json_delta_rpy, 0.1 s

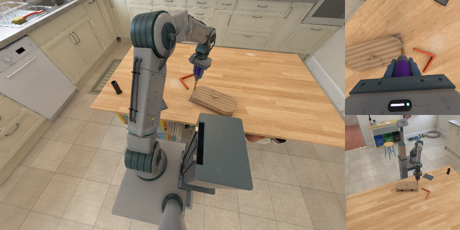R -117 -536 184, 0 -1 -100, 87 -50 0, 34. Base. Head -80 58. Camera -65 83 668, 9 -52 -85, -99 -17 0

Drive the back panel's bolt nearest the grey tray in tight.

{"arm": {"position": {"x": 0.0, "y": -0.1, "z": -0.5}, "grip": 0.22}}
